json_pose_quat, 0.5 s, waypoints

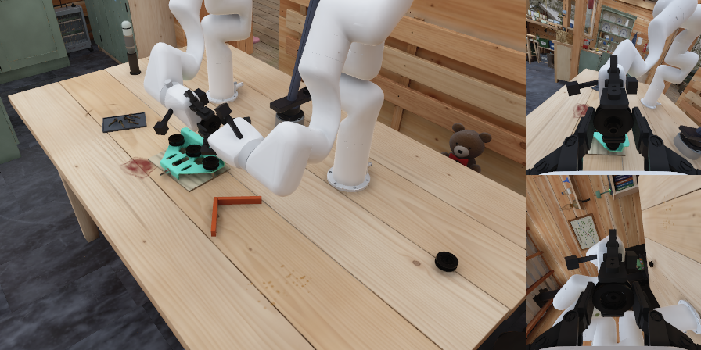R 417 156 250, -1 100 0, -26 0 -97, 49. L 418 184 250, 0 -100 0, -97 0 26, 49. Camera 890 962 810, -49 -61 -62, -78 62 0
{"right": {"position": [0.417, 0.156, 0.250], "rotation": [0.700, -0.702, 0.090, 0.094], "gripper": 0.049}, "left": {"position": [0.418, 0.184, 0.250], "rotation": [0.561, 0.561, -0.432, 0.428], "gripper": 0.049}}

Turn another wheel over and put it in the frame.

{"right": {"position": [0.416, 0.156, 0.249], "rotation": [0.699, -0.703, 0.090, 0.093], "gripper": 0.030}, "left": {"position": [0.418, 0.184, 0.251], "rotation": [0.561, 0.561, -0.432, 0.429], "gripper": 0.066}}
